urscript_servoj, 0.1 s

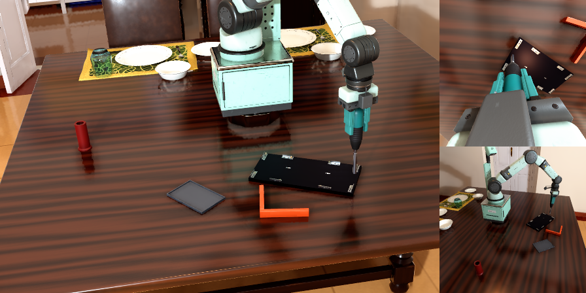R joints -25 49 -3 83 3 49 9, 519 198 185, 0 0 -100, 22 -97 0, 35. Camera 1885 -324 947, -87 9 -49, 14 99 -6
servoj([-0.4407, 0.8480, -0.0445, 1.4450, 0.0459, 0.8492, 0.1563])
rq_move(160)

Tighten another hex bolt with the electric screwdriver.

servoj([-0.5161, 0.7998, -0.0626, 1.5480, 0.0641, 0.7951, 0.2725])
rq_move(187)
